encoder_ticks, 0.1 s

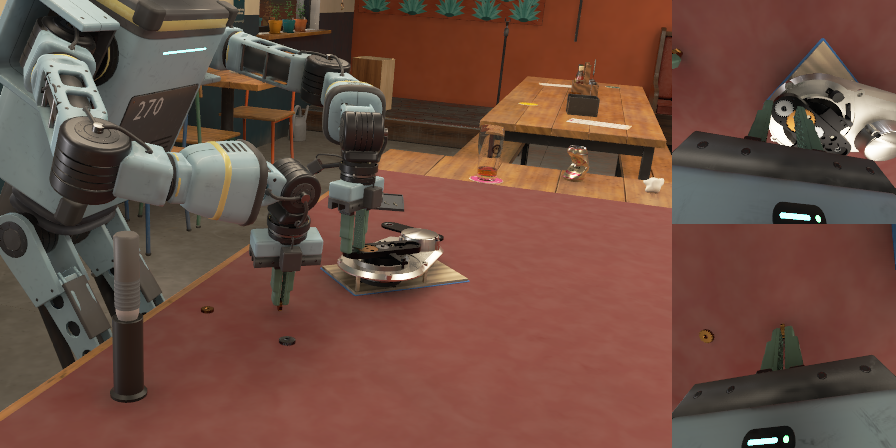R joints 86 48 -79 98 81 -79 -78, 467 -233 27, -12 17 -98, 82 58 0, 5. L joints 106 -5 -95 59 85 -81 -133, 540 -65 84, 0 0 -100, 30 95 0, 31. Torso joints 424. Base. Camera 907 -1388 532, -28 92 -29, 95 31 6
3023,2595,1152,3164,2974,1144,1163,5,3249,1995,963,2718,3011,1122,533,31,424,0,0,2048

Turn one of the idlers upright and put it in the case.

3023,2595,1152,3164,2974,1144,1163,0,3248,1995,963,2717,3011,1122,532,31,424,0,0,2048
